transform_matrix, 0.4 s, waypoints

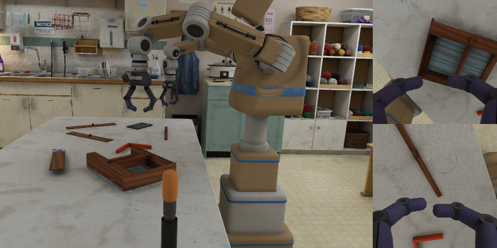R 384 -450 180, -1 0 -100, -86 50 1, 8, tips 0 -20 134, 0 5 120. L 496 219 274, -1 5 -100, 84 -54 -3, 32, tips 0 25 131, 0 -24 131. Base. Camera 396 1400 506, -6 -97 -23, -100 5 3
right matrix: -0.504 -0.864 -0.012 0.384 -0.864 0.504 0.000 -0.450 0.006 0.010 -1.000 0.180; gripper: 0.008; thumb: 0.000 -0.020 0.134; index: 0.000 0.005 0.120
left matrix: 0.537 0.844 -0.010 0.496 0.843 -0.536 0.048 0.219 0.035 -0.034 -0.999 0.274; gripper: 0.032; thumb: 0.000 0.025 0.131; index: 0.000 -0.024 0.131
base: 0.000 0.000 0.000

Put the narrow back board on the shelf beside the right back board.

right matrix: -0.818 -0.576 -0.001 0.399 -0.576 0.818 -0.003 -0.495 0.002 -0.002 -1.000 0.149; gripper: 0.034; thumb: 0.000 -0.026 0.130; index: 0.000 0.025 0.131
left matrix: 0.536 0.844 -0.012 0.496 0.843 -0.535 0.049 0.219 0.035 -0.036 -0.999 0.274; gripper: 0.033
